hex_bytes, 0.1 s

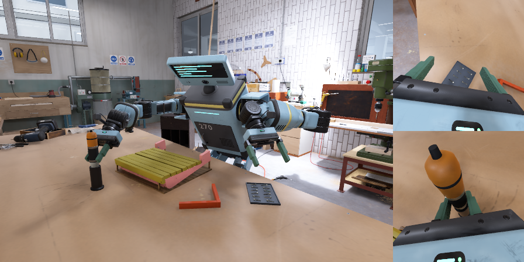R -377 273 775, -20 57 -80, -97 0 24, 35. L 254 263 717, 22 68 -70, -96 2 -29, 110. Base. Camera 1153, 0 22 98, 100 0 0

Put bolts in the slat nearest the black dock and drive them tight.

800800800800800800FFF7F580A7F58B481677B00B800800800
